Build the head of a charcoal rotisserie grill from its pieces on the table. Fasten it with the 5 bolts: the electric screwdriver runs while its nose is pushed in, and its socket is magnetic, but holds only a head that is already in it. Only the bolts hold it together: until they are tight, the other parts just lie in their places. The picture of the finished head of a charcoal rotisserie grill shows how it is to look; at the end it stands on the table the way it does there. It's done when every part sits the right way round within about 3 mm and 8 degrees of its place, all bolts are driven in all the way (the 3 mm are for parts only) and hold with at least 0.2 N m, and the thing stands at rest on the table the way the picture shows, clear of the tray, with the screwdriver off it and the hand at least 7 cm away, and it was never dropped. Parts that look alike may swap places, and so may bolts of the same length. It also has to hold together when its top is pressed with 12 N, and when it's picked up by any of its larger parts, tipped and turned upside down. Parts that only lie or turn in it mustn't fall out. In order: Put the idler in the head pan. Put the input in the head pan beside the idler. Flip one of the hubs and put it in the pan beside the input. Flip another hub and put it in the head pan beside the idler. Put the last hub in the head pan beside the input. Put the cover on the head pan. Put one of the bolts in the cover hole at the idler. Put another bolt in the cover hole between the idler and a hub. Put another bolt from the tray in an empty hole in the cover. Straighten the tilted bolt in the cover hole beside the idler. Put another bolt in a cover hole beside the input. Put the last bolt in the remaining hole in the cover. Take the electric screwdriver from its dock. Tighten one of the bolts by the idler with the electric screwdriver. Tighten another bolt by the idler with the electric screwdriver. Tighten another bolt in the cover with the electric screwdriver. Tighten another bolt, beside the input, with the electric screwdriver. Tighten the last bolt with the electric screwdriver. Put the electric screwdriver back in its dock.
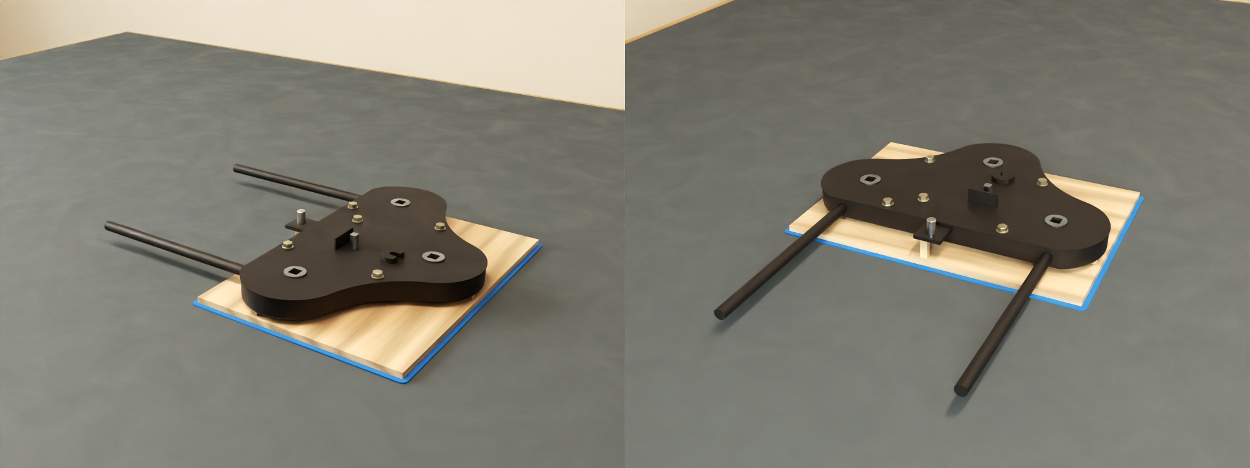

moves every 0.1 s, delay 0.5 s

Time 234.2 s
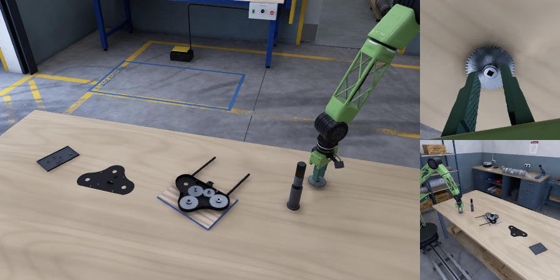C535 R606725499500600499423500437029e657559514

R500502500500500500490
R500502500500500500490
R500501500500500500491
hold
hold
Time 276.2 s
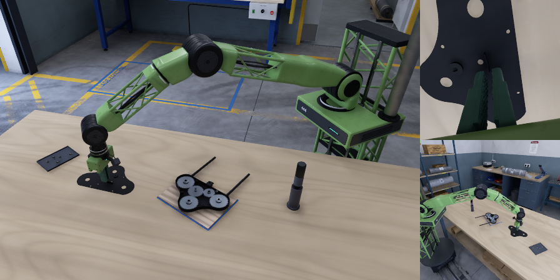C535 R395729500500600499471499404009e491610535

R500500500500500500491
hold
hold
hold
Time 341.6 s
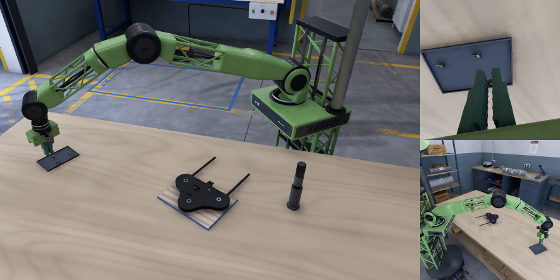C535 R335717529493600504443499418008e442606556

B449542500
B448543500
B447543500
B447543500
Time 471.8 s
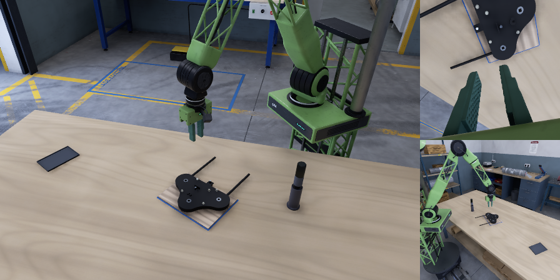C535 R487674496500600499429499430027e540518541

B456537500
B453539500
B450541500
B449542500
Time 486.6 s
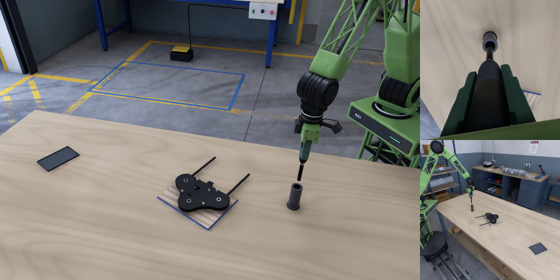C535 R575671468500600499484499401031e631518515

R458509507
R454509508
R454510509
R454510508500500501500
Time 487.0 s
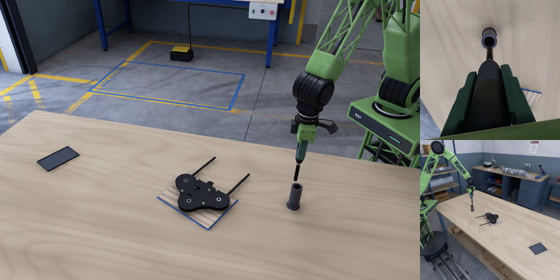C535 R571672469500600499484499401031e628520515

R454510508
R454510509
R453510509
R453510508
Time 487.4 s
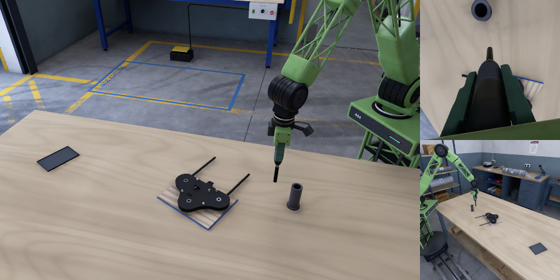C535 R553677473501600499484499401031e616527516

R454509507500500501500
R457510507
R462512507
R470512506
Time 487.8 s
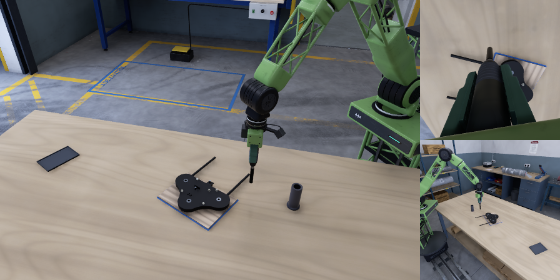C535 R532681476500600499484499401031e603536517

R478511504500500501500
R488508501
R495506500
R499502500
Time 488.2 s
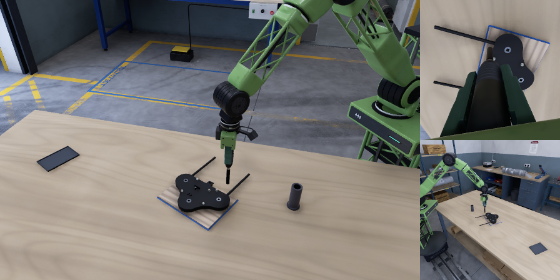C535 R510687480500600500484499401031e587549519

hold
hold
hold
hold
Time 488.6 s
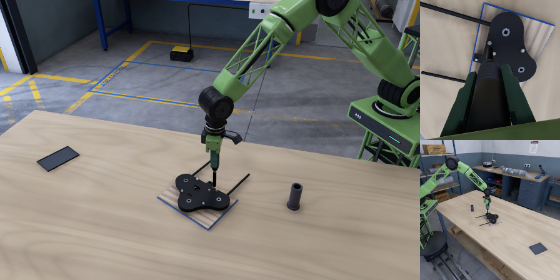C535 R502691482499600500484499401031e583554519

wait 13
R501499500
R503500500
R504500499
R506500499
R506500499
R505500499
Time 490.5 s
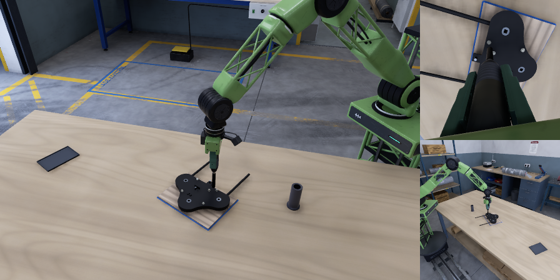C535 R501692482499600500484499401031e582554519

R503500499
hold
hold
hold
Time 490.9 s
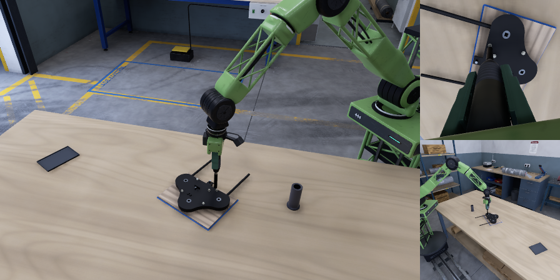C535 R504692482499600500484499401031e583553519

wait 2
R500500500
R500503500
R500505500
R500506500
R500505500
R500505500
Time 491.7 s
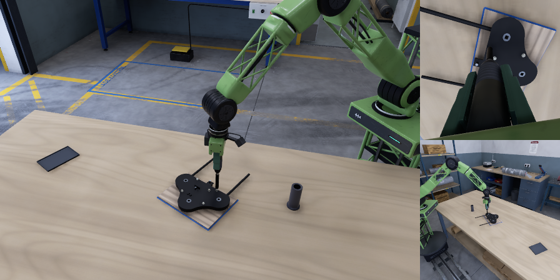C535 R505693481499600500484499401031e584553518

hold
R500505500
hold
R500503500
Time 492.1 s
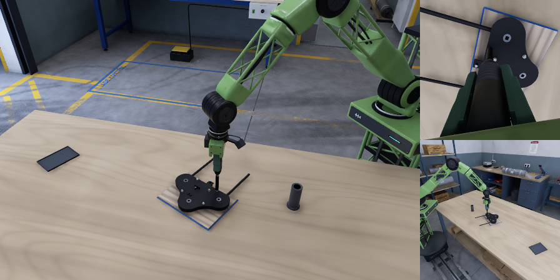C535 R505695481499600499484499401031e583554518

R500504500
R500505500
R500505500
R500505500
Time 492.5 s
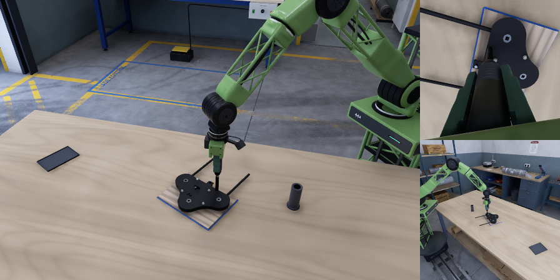C535 R504696481499600499484499401031e582555518

hold
R500505500
R500506500
hold
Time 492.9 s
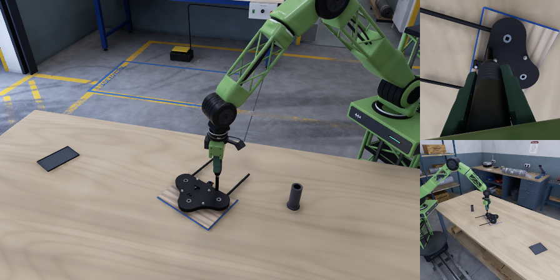C535 R504696481499600499484499401031e582555518

hold
hold
R500506500
hold
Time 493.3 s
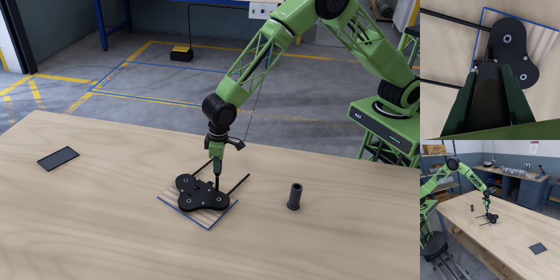C535 R504696481499600500484499401031e582555518

hold
hold
hold
R500506500
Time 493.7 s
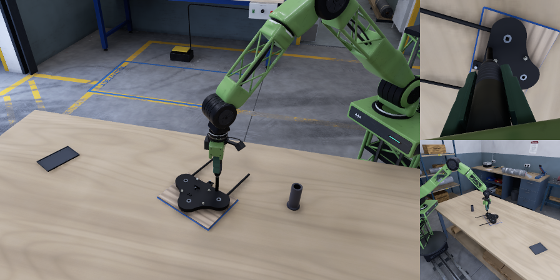C535 R504697481499600500484499401031e582555518

hold
hold
hold
R500506500
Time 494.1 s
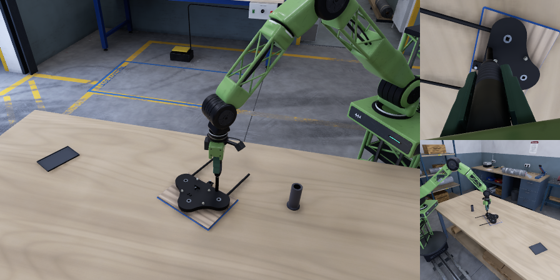C535 R504697481499600500484499401031e582555518

hold
hold
hold
hold
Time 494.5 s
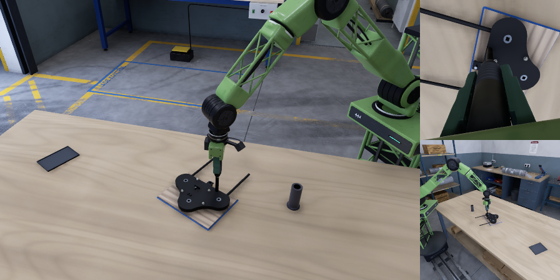C535 R504697481499600500484499401031e582555517

hold
hold
hold
hold
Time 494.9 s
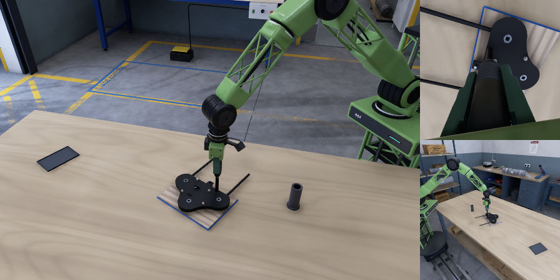C535 R504697481499600500484499401030e582556517

hold
hold
hold
hold
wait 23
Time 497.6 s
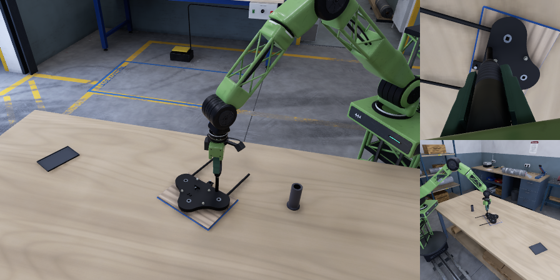C535 R504697481499600500484499401030e582555517

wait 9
R501505500
R501504500
R501502500
R501500500
R501498500
R500496500
R500493500
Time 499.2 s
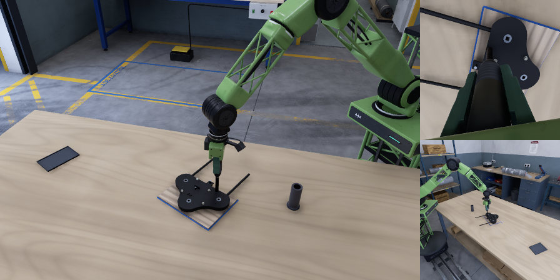C535 R504697481498600500484499401030e582555517

R500489500
R495489501
R488491500
R481495500
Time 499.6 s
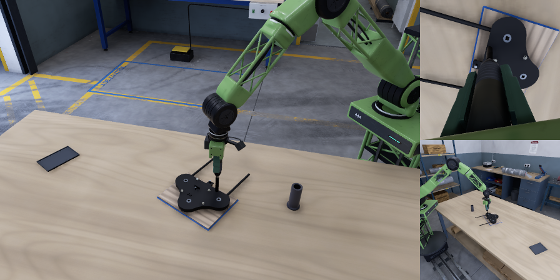C535 R504696481498600500484499401030e582555518

R477498500
R481502501
R490502501
R497500500
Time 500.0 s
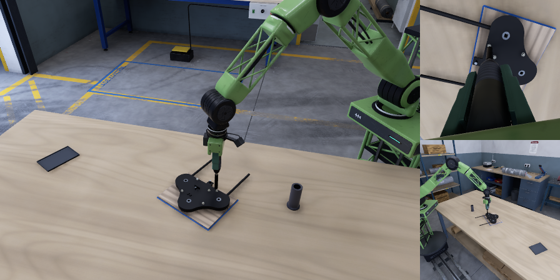C535 R503692481499600500484499401030e583554518

R499500500
hold
hold
hold
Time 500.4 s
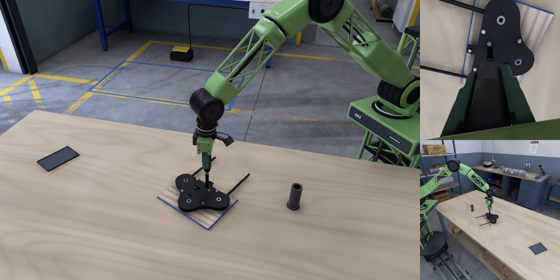C535 R494692482499600500484499401030e579558519

hold
hold
hold
hold
hold
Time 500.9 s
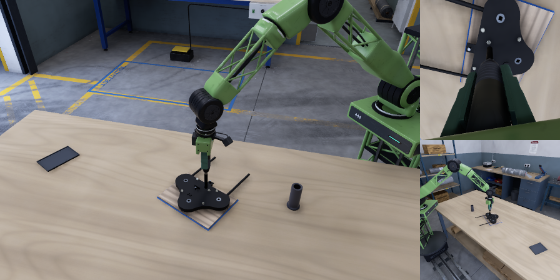C535 R494692482499600500484499401030e578558519

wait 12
R502499500501500500500
R504499499
R505500499
R506500500
R505500500
R503499499
hold
R501499500
hold
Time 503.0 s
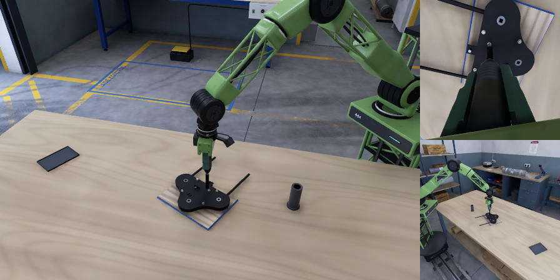C535 R496692481499600500484500401030e579558518

R500499500
hold
hold
R500501500
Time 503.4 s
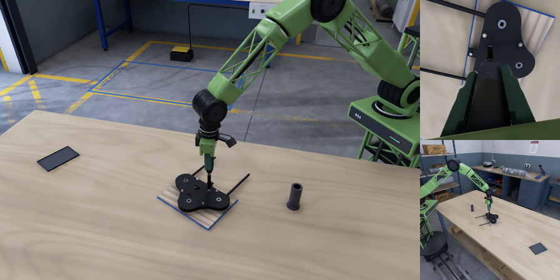C535 R497693481499600500484500401030e580557518

R499503500
R499504500
R500503500
R500504500
R500505500
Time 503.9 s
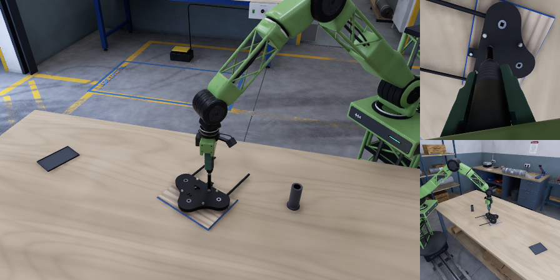C535 R497693481499600500484500401030e580557518

R500507500
R500506500
R500505500
R500506501
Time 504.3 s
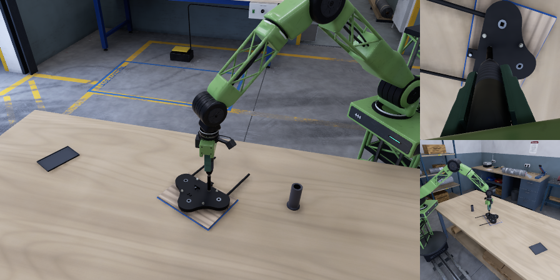C535 R497695481499600500484500401030e579558518

hold
R500504501
R500505500
R500506500
